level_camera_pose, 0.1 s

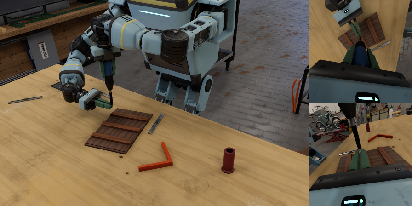R -224 728 1255, 91 13 -40, -41 0 -91, 7. L -210 568 1249, 0 100 1, 90 0 44, 35. Base. Camera 836, -2 50 87, 100 3 0
R444682564591513460459500409007 L447642562500600501590500544035 B500500500

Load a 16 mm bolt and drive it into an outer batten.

R439683567590516460459500409008 L448642562500600501590500544000
